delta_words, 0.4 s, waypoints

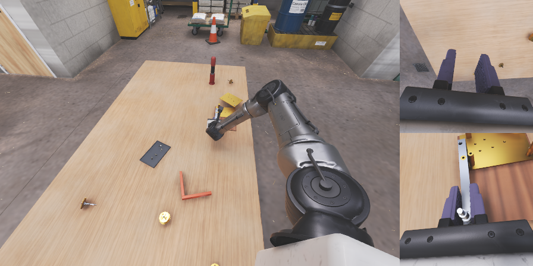R 97 680 670, 11 45 89, 99 0 -13, 14. L -368 325 -178, 0 100 0, 40 0 92, 32. Base. Head -65 50. Camera 723, 0 77 64, 100 0 0

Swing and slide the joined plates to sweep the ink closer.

R right 17 up 2 away 39 tipaway 0 close 14 L away 1 B500500500
